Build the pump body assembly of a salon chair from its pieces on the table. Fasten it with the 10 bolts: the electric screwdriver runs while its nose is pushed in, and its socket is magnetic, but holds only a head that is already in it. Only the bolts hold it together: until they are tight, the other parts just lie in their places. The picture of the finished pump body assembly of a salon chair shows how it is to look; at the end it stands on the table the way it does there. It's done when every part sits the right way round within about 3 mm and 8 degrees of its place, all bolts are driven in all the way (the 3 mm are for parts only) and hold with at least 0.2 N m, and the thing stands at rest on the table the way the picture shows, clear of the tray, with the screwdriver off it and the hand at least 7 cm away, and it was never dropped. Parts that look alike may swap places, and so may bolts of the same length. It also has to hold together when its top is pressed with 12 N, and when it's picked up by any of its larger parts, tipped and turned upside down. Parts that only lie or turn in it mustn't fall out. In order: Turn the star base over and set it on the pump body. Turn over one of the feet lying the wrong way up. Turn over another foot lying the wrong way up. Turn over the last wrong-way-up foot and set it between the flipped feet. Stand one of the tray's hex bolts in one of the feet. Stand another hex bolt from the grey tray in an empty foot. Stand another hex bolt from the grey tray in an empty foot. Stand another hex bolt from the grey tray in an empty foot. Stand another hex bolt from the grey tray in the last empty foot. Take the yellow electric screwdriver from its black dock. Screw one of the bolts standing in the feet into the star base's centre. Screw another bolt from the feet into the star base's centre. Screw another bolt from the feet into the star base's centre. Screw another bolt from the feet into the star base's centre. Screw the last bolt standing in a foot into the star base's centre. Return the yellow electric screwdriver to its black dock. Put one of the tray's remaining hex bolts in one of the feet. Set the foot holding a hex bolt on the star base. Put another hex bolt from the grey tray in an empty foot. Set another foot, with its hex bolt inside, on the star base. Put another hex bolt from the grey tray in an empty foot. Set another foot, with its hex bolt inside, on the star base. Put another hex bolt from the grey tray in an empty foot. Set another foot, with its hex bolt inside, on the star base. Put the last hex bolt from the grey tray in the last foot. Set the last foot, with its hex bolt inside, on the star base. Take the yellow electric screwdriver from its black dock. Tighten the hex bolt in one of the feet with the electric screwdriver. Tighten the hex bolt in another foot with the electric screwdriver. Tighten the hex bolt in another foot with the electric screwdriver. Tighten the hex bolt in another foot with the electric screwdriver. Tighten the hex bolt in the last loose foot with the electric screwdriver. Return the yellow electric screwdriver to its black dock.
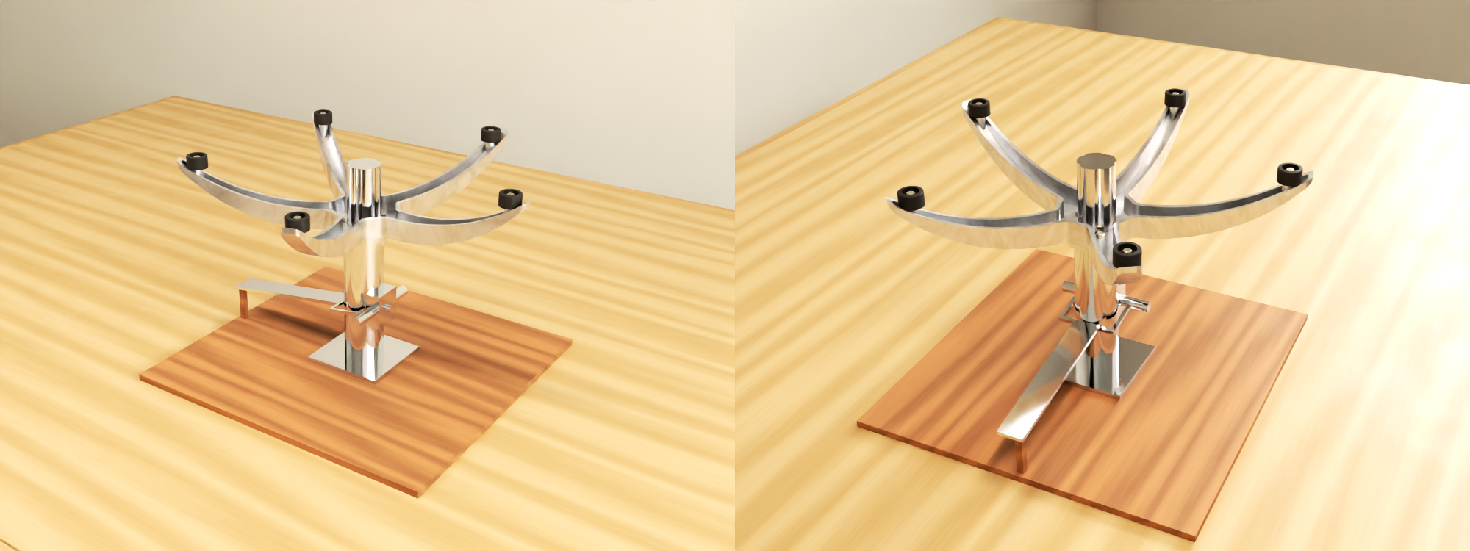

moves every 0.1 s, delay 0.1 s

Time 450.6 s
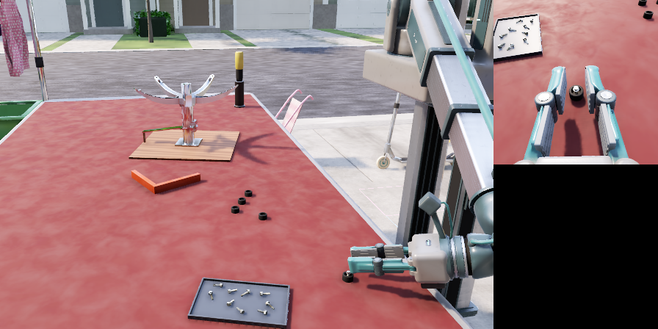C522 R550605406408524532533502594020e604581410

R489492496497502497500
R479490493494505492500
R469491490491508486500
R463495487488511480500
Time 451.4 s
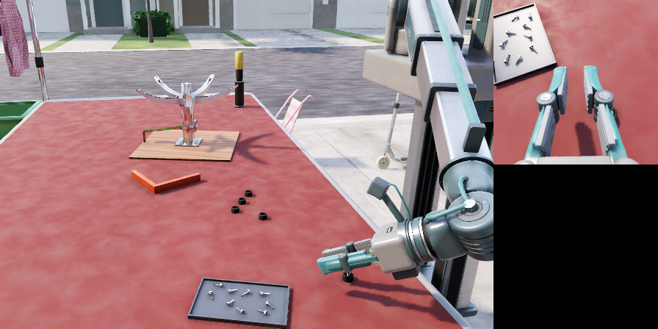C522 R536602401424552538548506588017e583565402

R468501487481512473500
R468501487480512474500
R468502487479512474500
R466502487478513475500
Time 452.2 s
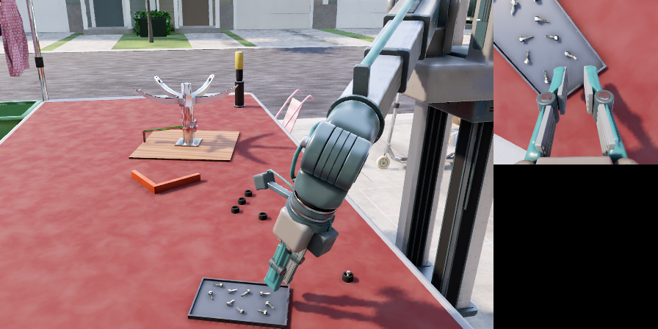C522 R512602392480597516574504567017e532544404

R464504486484510485500
R471508488489508489500
R479512491493505493500
R489512495
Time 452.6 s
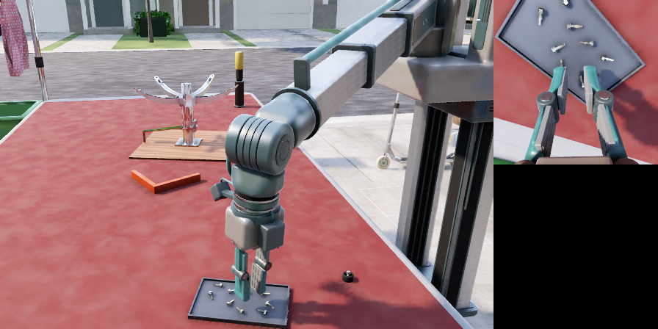C522 R501604388497600501582502558017e515545407

R494508498
hold
hold
hold
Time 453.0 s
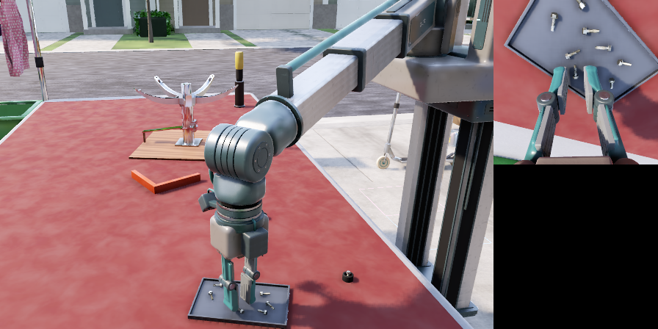C522 R499606387499600499582501557017e513547407

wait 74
R500501500500500500493
R500503500
R500505500
R500506500
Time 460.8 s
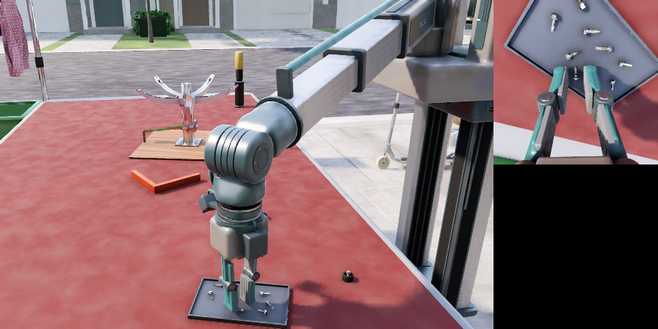C522 R499607387499600499582501557013e513547407

R500507501
R500506501
hold
R500503500
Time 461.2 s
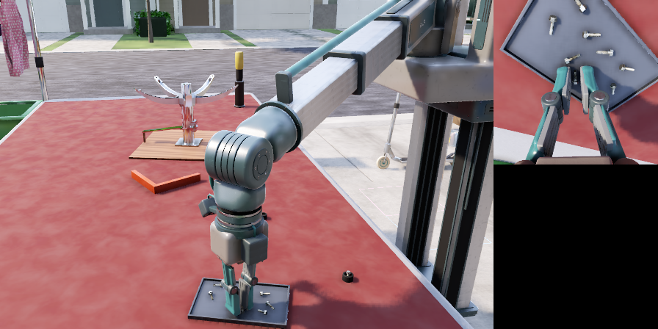C522 R499609387499600499582501557010e513549407

R500502500
R501502500
R501502500
R500502500
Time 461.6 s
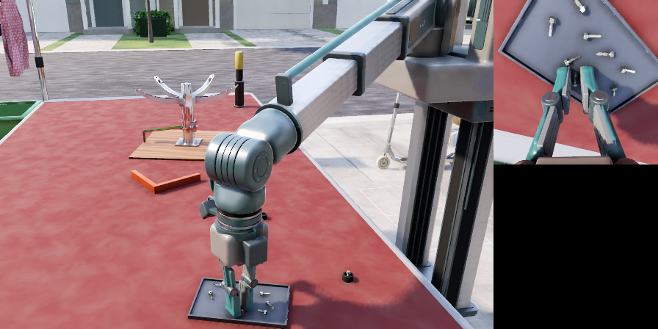C522 R499610387499600499582501557010e513550407

R500502500
R500503500
R500500500
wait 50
R500501499500501500500
R499502499501501499490
hold
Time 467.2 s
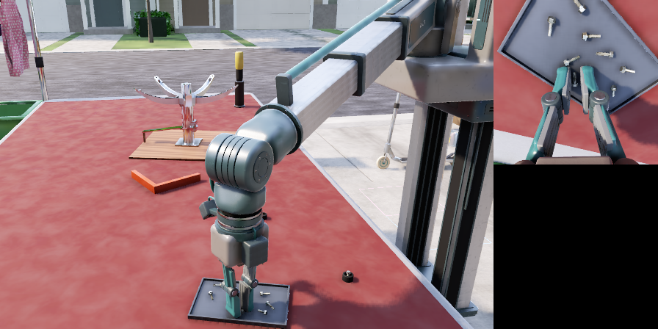C522 R499610387499600500583501556010e513550407

hold
R499501499500500500500
hold
hold
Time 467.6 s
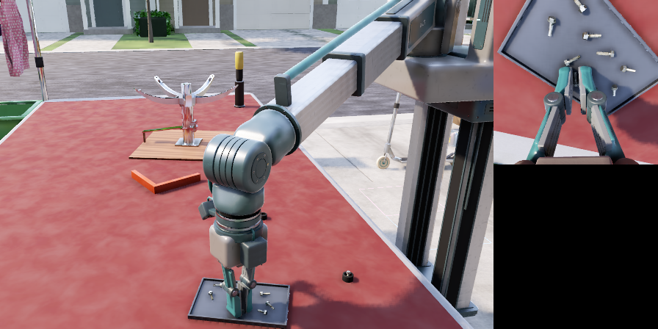C522 R499610387500600500583500556006e512550406

hold
R500501500
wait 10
R500500501
R500492504500502500500
R501484510500505500500
R503479523500512500500
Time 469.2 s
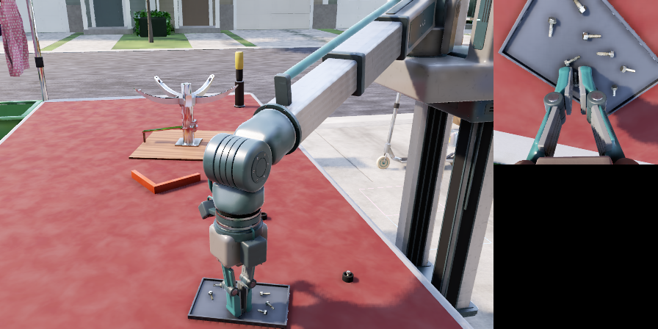C522 R499608388500600500584500555006e513548407

R507481537500520500500
R509487547500528500500
R510492552500534500500
R510496551500538500500
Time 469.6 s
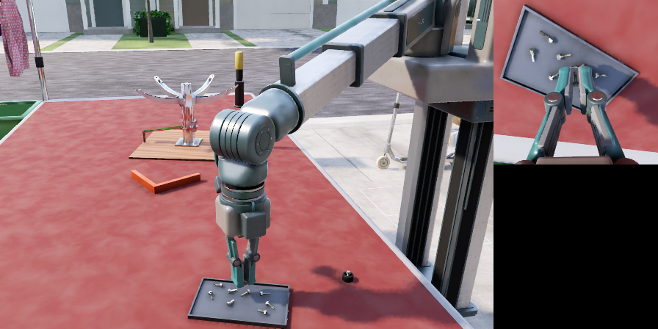C522 R501603398500600500593500536006e514544416

R509498548500540500500
R509499544500542500500
R509499543500542500500
R508500543501543500500
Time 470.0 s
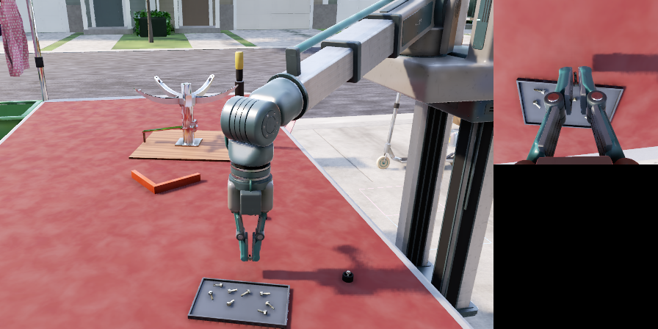C522 R504602413500600500600500492006e518543431

R508500543501543500500
R508499542501543500500
R508499541500543500500
R508500541500543500500
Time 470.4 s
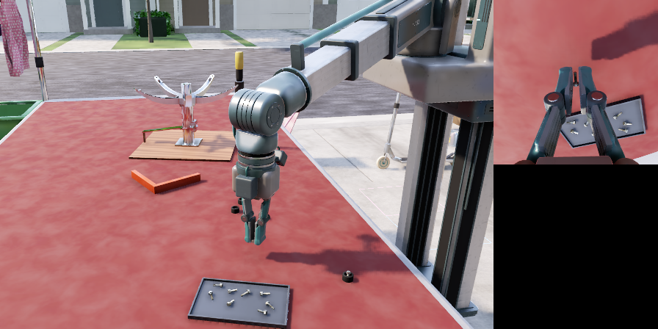C522 R506602427500600500585500448006e521542444

R508501542500543500500
R508501542500543500500
R508501542500543500500
R508501544500543500500
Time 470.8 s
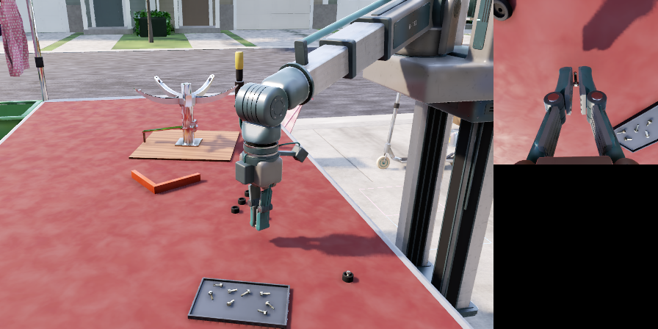C522 R509603442500600500547500412006e525542460

R508501546500542500500
R508501548500541500500
R508502549500540500500
R509504549500537500500
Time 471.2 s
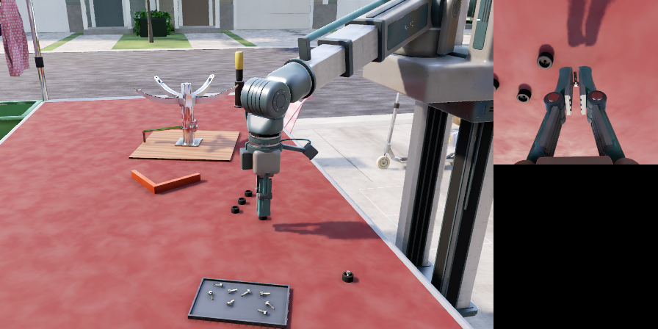C522 R511603456500600499503499400006e528542474

R508506547501533500500
R507509541501526500500
R506513534501520500500
R505516523500513500500
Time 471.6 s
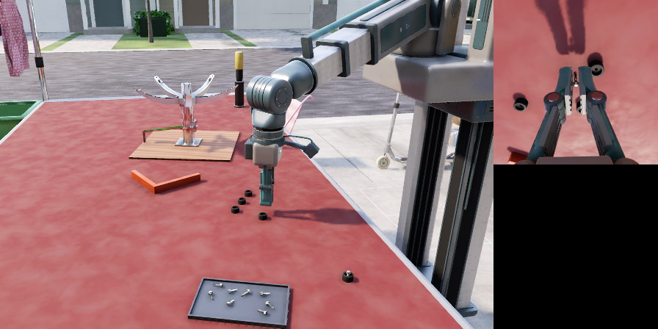C522 R513606470500600500471500404006e531544487

R503516514
R501512506
R501507502500501500500
hold
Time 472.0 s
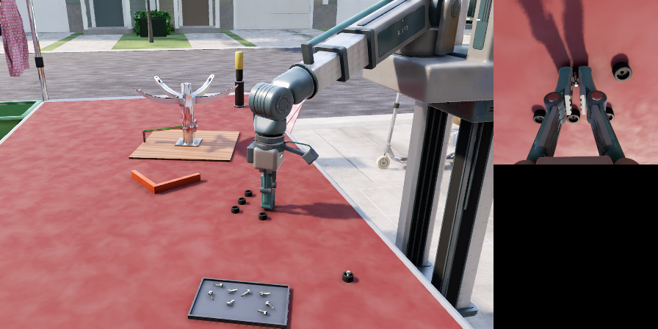C522 R514610473500600500465500406006e532547490

hold
R500500500
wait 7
R500501500
R500502500
R501503500
R501503499
